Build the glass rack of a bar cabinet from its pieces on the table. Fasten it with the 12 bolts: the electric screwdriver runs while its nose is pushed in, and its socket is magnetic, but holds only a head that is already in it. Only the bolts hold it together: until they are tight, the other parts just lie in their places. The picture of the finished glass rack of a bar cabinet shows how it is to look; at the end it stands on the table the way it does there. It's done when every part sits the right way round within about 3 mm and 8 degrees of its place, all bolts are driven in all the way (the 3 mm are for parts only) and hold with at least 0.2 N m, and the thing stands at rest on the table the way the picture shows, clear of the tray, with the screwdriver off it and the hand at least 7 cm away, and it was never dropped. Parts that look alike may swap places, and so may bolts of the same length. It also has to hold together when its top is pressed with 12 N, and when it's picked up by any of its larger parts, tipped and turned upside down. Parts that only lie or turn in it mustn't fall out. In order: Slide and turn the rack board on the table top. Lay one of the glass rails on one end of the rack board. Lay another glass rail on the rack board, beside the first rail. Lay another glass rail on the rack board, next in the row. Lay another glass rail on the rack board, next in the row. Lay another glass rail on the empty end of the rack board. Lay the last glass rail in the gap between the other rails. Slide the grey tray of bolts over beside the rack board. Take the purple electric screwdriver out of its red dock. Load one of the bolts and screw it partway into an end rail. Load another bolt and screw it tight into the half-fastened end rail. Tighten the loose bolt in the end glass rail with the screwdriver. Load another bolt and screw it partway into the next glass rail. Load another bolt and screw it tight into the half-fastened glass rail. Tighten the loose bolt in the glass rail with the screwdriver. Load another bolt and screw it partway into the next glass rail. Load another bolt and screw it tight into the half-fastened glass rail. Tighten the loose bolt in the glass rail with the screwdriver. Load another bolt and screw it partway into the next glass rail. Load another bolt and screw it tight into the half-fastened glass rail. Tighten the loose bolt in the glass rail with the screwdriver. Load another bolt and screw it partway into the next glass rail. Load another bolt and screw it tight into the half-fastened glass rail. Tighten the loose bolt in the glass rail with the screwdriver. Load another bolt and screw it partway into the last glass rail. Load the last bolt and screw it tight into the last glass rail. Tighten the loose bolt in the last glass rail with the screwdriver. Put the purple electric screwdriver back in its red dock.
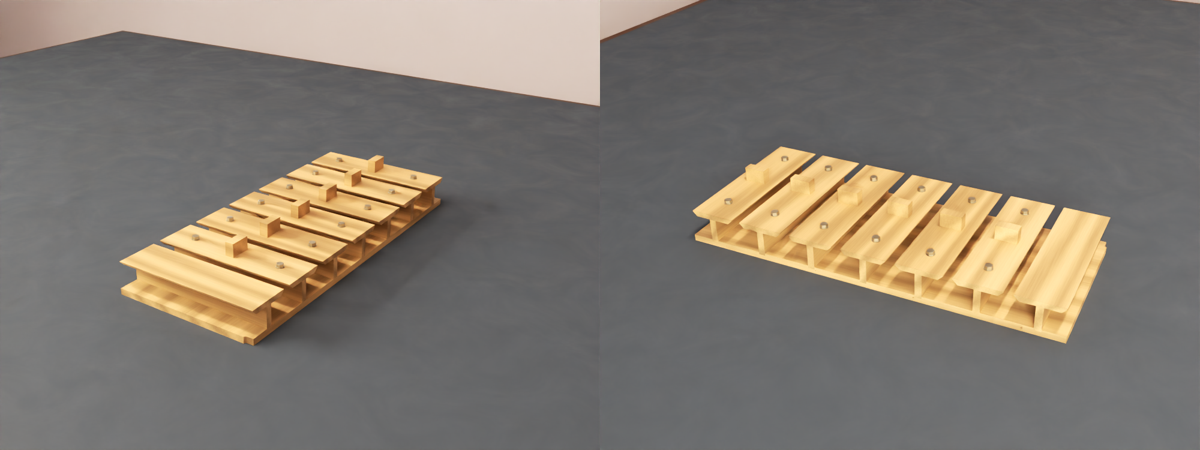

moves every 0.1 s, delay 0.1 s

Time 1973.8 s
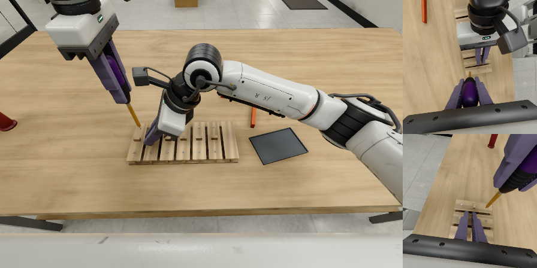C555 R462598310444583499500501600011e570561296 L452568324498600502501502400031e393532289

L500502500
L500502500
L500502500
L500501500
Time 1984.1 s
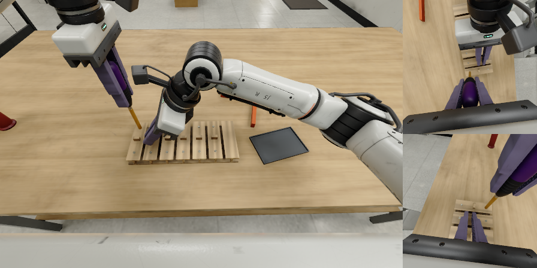C555 R462597310444583499500501600011e570560297 L452571324498600502501502400031e394535289

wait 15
L500499500
L500497500
L500493499
L500486498
L500483494
L501486485
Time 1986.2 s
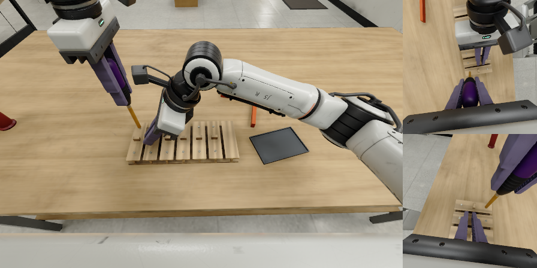C555 R462597310445583499500501600011e570560297 L452568324498600502501502400031e394533289

L500490476
L500495469
L500499465
L500502468
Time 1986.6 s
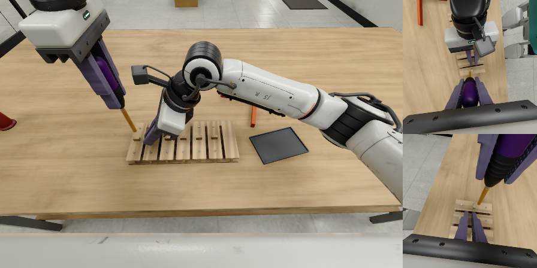C555 R462597310444583499500501600011e570561297 L453564314498600502501502400031e391530287

L500505475
L500510484
L500512492
L500511498
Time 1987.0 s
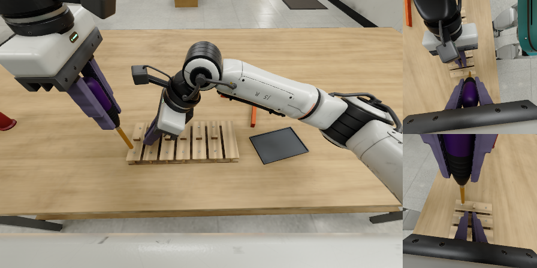C555 R462597310444583499500501600011e570561297 L453567303498600502501502400031e387532284

L500509500
L500506500
L500504500
hold
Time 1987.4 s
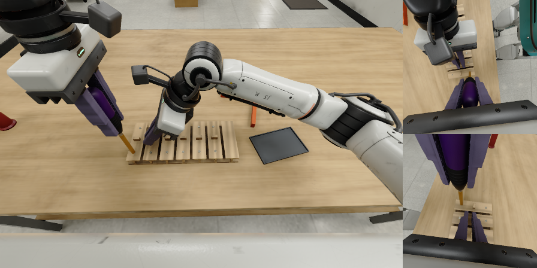C555 R462597310444583499500501600011e570561297 L452570303498600502501502400031e386534283

hold
hold
hold
L500503500
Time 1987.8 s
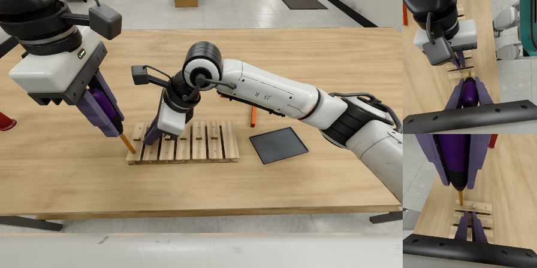C555 R462597310444583499500501600011e570561297 L453571303499600502501502400031e386534283

L500504500
L500504500
L500504500
hold
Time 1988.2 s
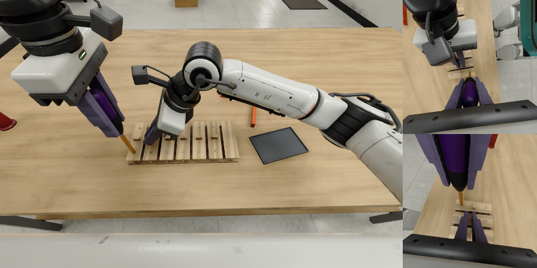C555 R462597310444583499500501600011e570561297 L453571303498600502501502400031e386534283

hold
hold
hold
L499504500
